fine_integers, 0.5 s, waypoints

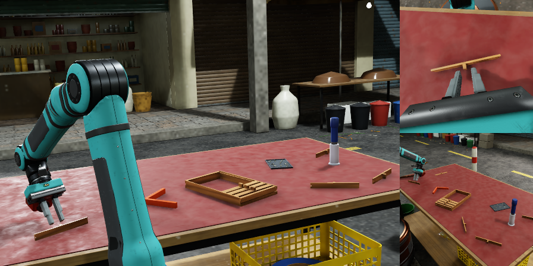R 562 75 34, -56 -13 -82, -22 98 0, 24. Base. Camera -815 353 532, 85 -50 -19, -51 -86 -5
56195,7496,3369,2759,-25126,914,2356,0,0,0

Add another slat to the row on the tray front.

55021,7011,1787,2745,-25144,879,2356,2,12,1
